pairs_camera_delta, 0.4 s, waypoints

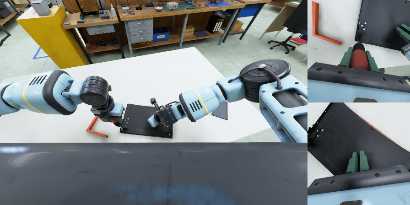R -13 93 622, -36 19 91, 70 -59 40, 8. L -180 84 488, 0 57 82, 99 9 -6, 36. Base. Head 0 56. Camera 1363, 0 -56 -83

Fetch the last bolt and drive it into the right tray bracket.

R: position x=-1 y=+4 z=+9 rotation rx=+0.0 ry=+0.0 rz=+0.1 grip=+1 | L: position x=+0 y=+2 z=+3 rotation rx=+0.2 ry=+0.1 rz=-0.1 grip=-36 | base forward=+0 left=+0 turn_left=+0.0
